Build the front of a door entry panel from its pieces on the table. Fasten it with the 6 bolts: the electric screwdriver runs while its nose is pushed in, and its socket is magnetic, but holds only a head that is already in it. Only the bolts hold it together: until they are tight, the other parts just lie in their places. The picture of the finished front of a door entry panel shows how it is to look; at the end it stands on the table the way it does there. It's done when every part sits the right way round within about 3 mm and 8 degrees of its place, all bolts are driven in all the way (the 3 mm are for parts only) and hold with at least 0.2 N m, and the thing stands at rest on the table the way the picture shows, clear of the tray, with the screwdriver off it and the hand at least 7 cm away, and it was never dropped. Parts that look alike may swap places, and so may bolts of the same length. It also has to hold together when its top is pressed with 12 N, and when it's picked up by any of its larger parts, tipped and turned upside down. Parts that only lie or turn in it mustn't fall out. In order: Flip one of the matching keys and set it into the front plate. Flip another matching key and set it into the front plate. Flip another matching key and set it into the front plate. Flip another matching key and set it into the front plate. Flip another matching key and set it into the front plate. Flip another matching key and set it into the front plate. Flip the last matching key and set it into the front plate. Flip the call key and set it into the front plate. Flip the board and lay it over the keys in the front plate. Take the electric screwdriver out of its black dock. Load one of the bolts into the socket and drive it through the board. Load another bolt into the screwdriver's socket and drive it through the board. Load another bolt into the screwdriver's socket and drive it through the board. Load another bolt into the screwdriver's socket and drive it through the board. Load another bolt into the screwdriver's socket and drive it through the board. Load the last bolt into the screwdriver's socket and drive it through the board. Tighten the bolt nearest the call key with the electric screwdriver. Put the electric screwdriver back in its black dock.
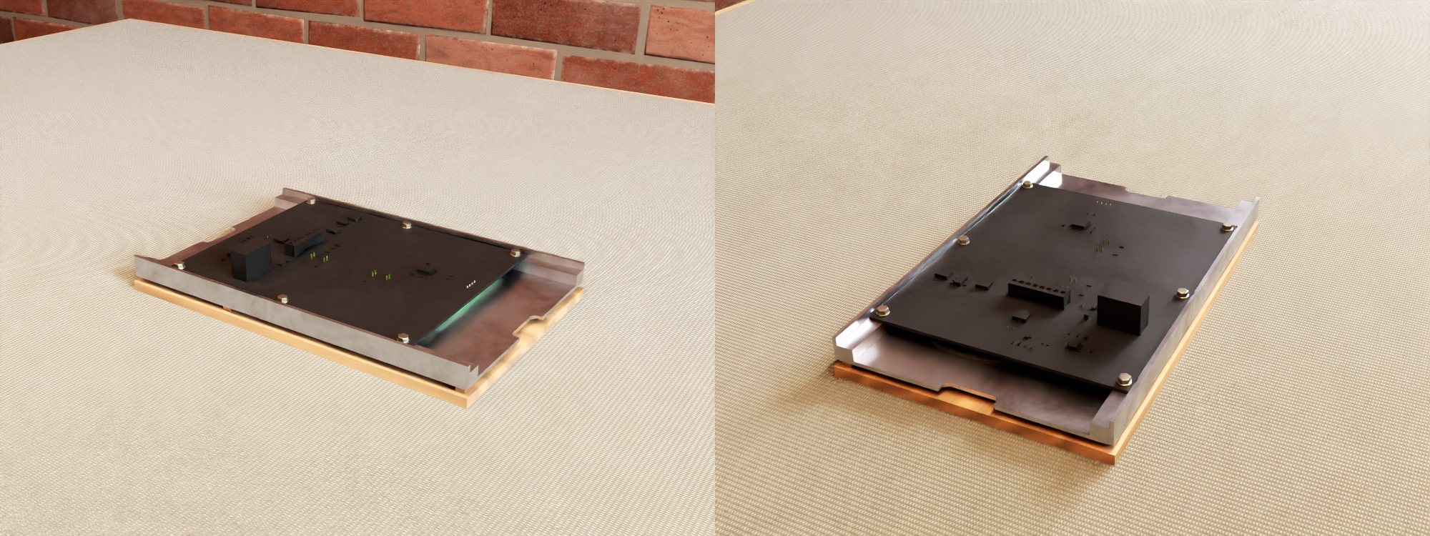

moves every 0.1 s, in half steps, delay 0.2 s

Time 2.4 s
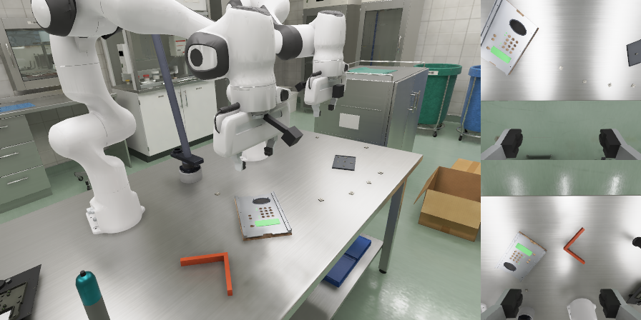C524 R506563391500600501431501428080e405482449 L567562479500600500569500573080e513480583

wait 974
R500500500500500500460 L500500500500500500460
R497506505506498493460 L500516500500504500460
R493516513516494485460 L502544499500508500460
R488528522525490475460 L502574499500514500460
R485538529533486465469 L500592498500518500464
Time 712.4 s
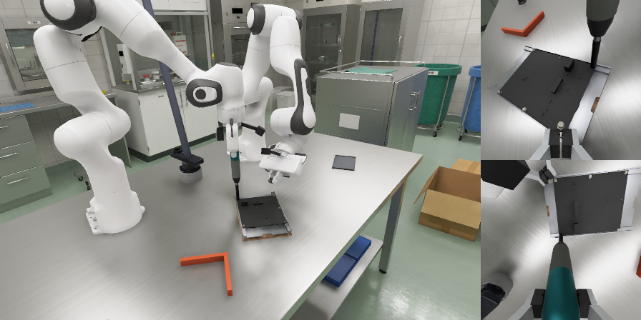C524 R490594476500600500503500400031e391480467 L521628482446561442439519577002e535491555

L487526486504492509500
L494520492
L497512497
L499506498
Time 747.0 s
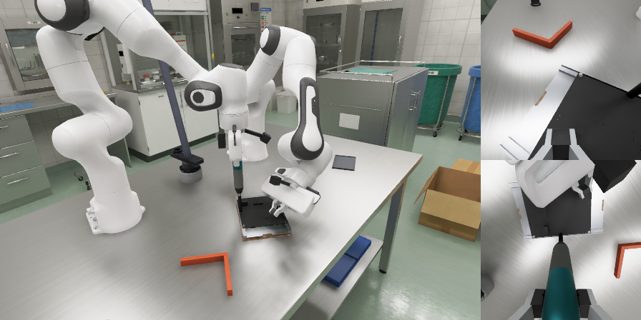C524 R493593456499600500502500400031e393480464 L520635442434557451441500580000e545511534

L500508500
R496506499 L500506500500500500500
L500504500
R499506498 L500502500
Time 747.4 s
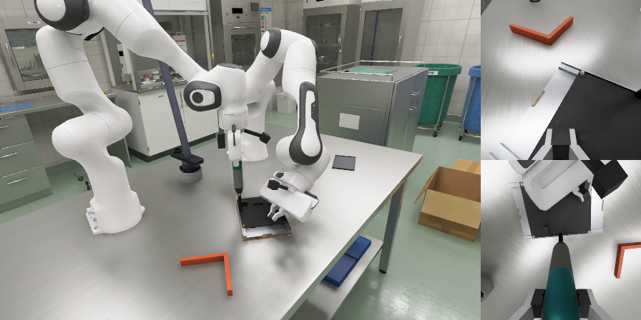C524 R493593456500600500502500400031e392480464 L519637441434557451440500580000e545514532

L500504500
L500506500
R498508500
R498510500
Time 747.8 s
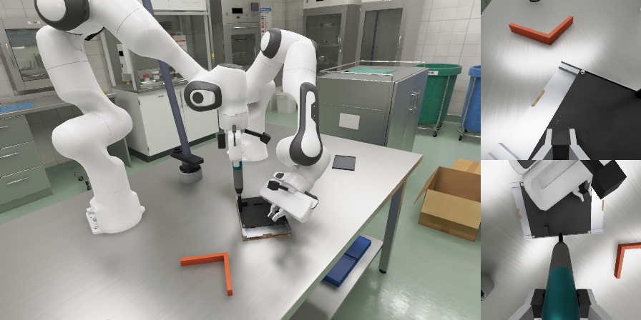C524 R493593456499600500502500400031e392480464 L519637441434557451440500580000e545514532

R496512499
R496512499
R496512501
hold
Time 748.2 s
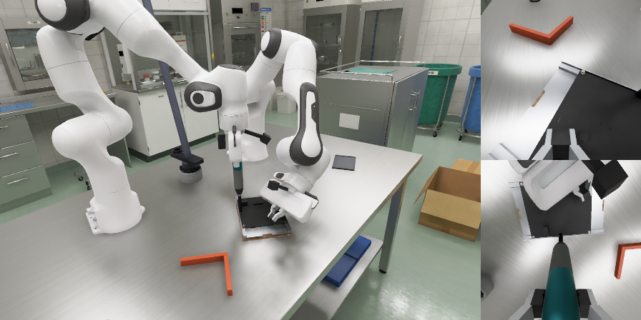C524 R493593456499600500502500400031e393480464 L519637441434557451440500580000e545514532

hold
R496510499
hold
hold
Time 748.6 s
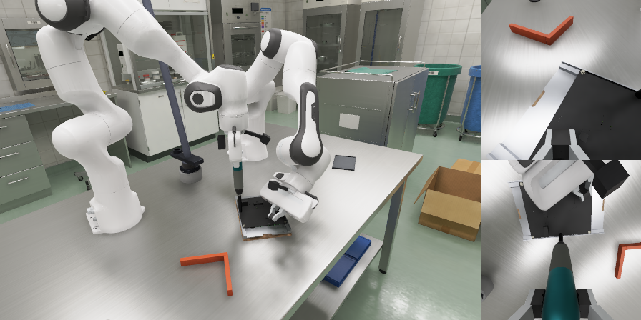C524 R493594456499600500502500400031e393480464 L519637441434557451440500580000e545514532

hold
hold
hold
hold
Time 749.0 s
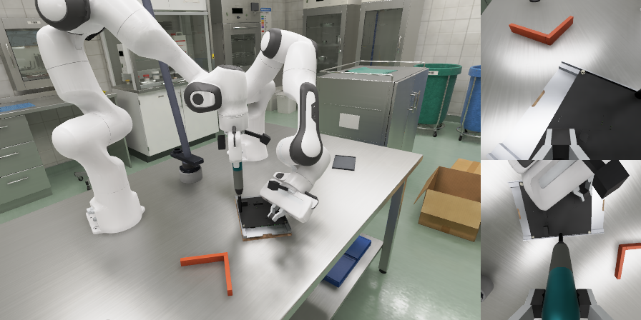C524 R493594456499600500502500400031e393480464 L519637441434557451440500580000e545514532

hold
hold
hold
hold
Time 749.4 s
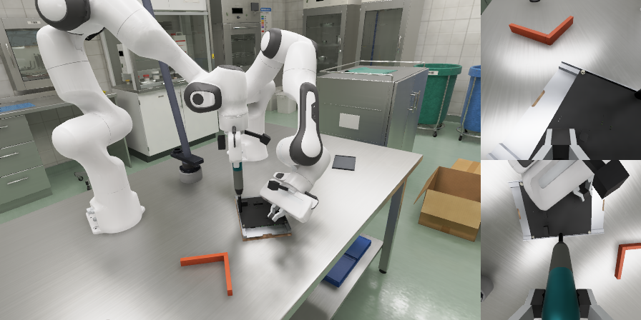C524 R493594456500600500502500400031e393480464 L519637441434557451440500580000e545514532

hold
hold
hold
hold
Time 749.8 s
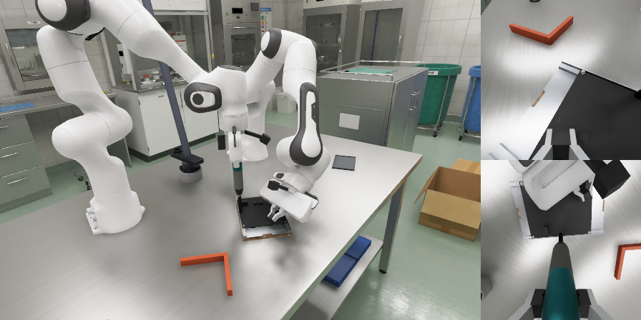C524 R493594456499600500503500400031e393480464 L519637441434557451440500580000e545514532

hold
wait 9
R498502500
R500492500
R500478500
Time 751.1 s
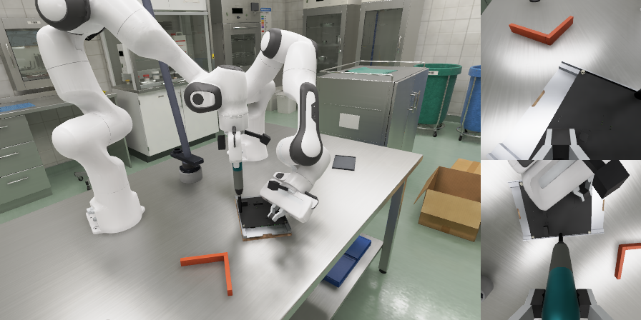C524 R493594456499600500502500400031e393480464 L519637441434557451440500580000e545514532

R499462498
R500448498
R500446500
R500456502
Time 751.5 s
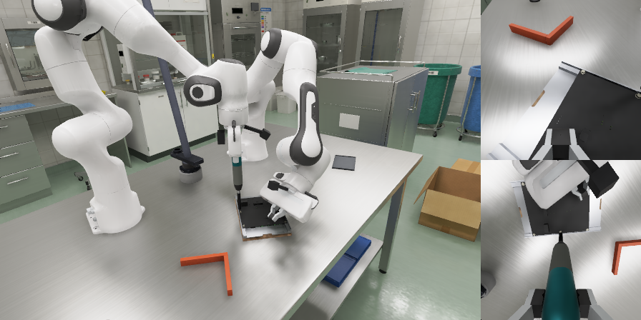C524 R493588455499600500502500400031e390480465 L519637441434557451440500580000e545514532

R502470500
R502484500
hold
hold
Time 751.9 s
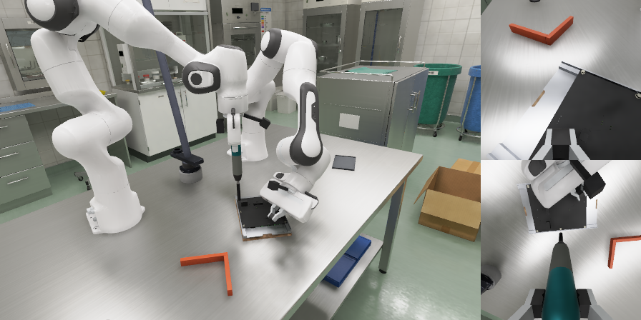C524 R493580456498600500502500400031e385480467 L519637441434557451440500580000e545514532

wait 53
R502498492
R506500475
R509502455
R511504439
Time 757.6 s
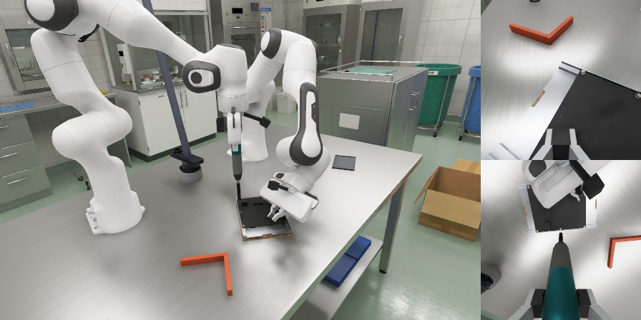C524 R493580455498600500503500400031e385480466 L519637441434557451440500580000e545514532

R512502433
R511502439
R507500452
R506498468
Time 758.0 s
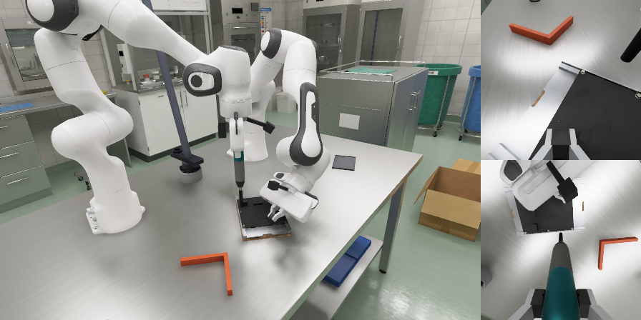C524 R495581443498600500503500400031e389480464 L519637441434557451440500580000e545514532

R504498483
hold
hold
hold
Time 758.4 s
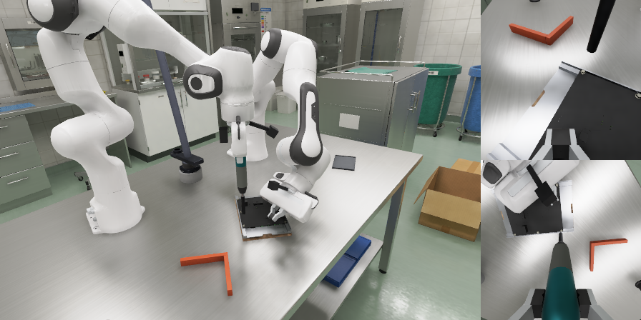C524 R496581436498600500502500400031e392480462 L519637441434557451440500580000e545514532

R500498500
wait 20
R498508500
R496526499
R494538501
R496538499
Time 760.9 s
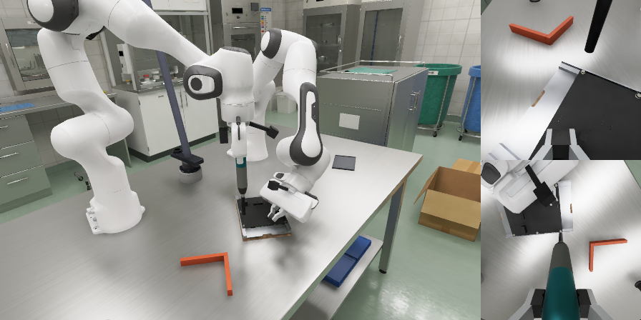C524 R496582436499600500502500400031e392480462 L519637441434557451440500580000e545514532

R498530500
R500520500
R500512500
R498508501
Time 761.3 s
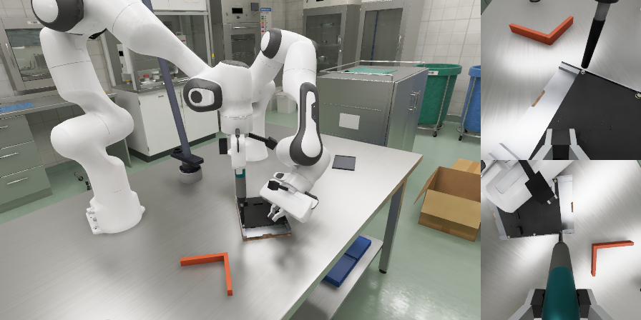C524 R495589435498600500502500400031e396480460 L519637441434557451440500580000e545514532

R498506501
R498506501
R498510500
R496512501
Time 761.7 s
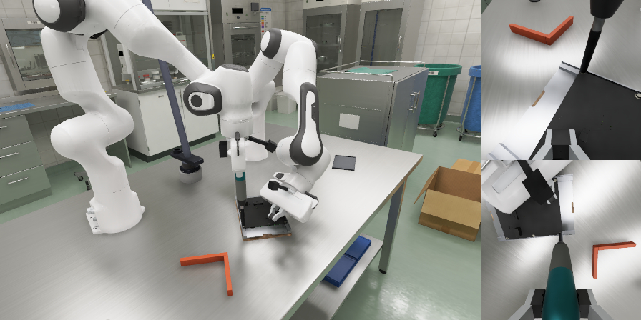C524 R495592436499600499502499400031e397480460 L519637441434557451440500580000e545514532

hold
R498508501
hold
hold
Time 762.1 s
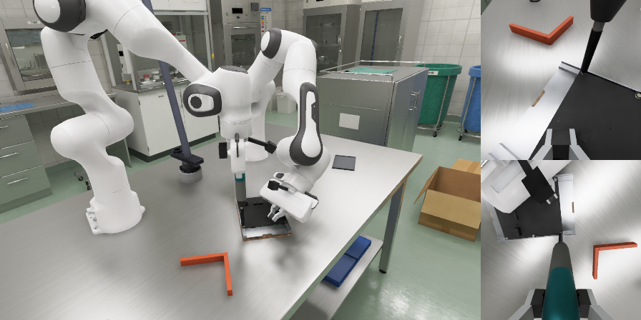C524 R495592436499600500502500400031e397480460 L519637441434557451440500580000e545514532

hold
R498508500
hold
R500506500
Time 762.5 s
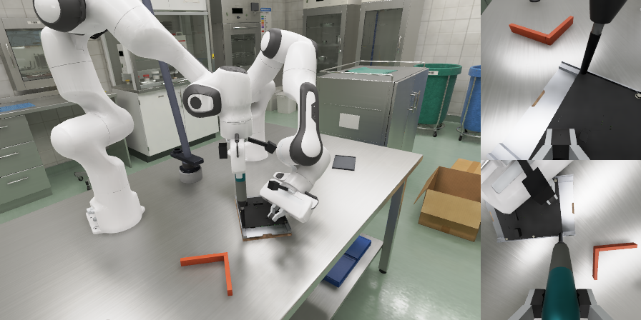C524 R495593436500600500502500400031e397480460 L519637441434557451440500580000e545514532

R498506501
hold
R496506501
R496506499
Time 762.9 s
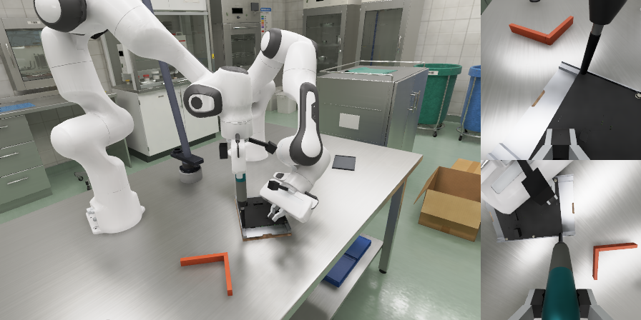C524 R495593436499600500502500400031e397480459 L519637441434557451440500580000e545514532

hold
R499506498
hold
hold
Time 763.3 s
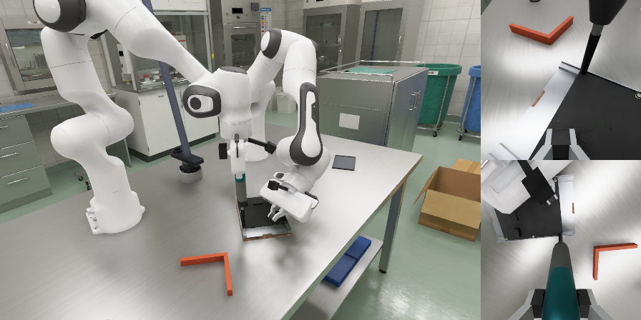C524 R495593436500600500502500400031e397480460 L519637441434557451440500580000e545514532

R498506500
R498508500
R498510501
R498512501
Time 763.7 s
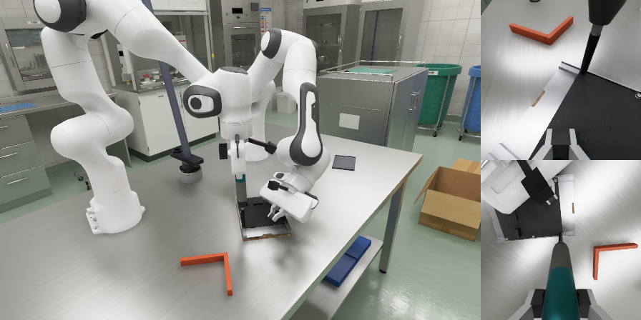C524 R495593436499600500502500400031e397480459 L519637441434557451440500580000e545514532

hold
R496510499
R496510499
hold
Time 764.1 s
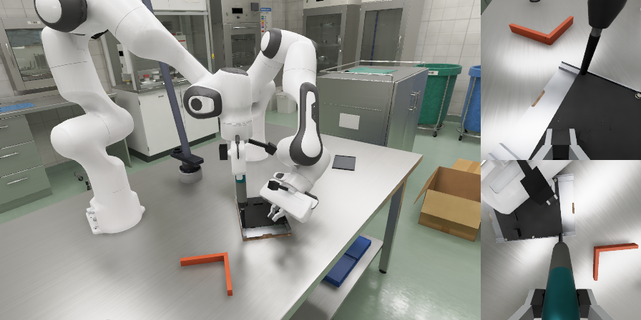C524 R495594436499600500502500400031e398480459 L519637441434557451440500580000e545514532

hold
hold
hold
hold
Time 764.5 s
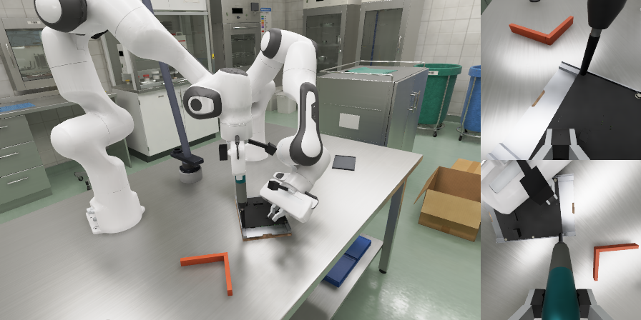C524 R495594436499600500502500400031e398480459 L519637441434557451440500580000e545514532

hold
hold
hold
hold
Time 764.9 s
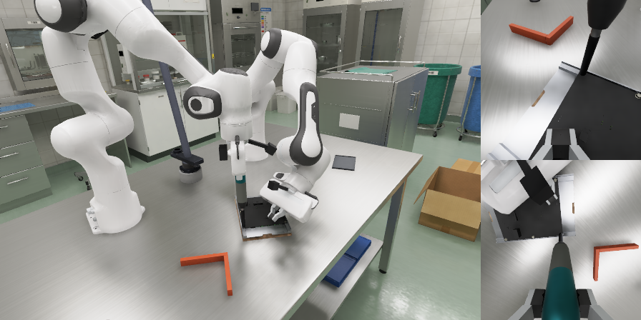C524 R495594436499600500502500400031e398480459 L519637441434557451440500580000e545514532

hold
hold
hold
hold
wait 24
